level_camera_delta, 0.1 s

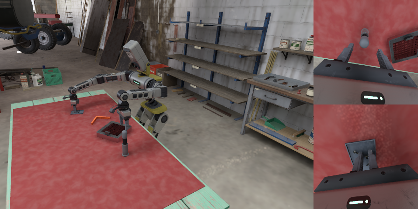R -757 879 1784, 0 100 0, -28 0 96, 16. L -190 669 1161, 0 100 0, -53 0 85, 70. Base. Camera 894, 1 40 91, 100 -3 0

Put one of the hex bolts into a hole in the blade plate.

R500501499500500500499 L500500500 B500500500
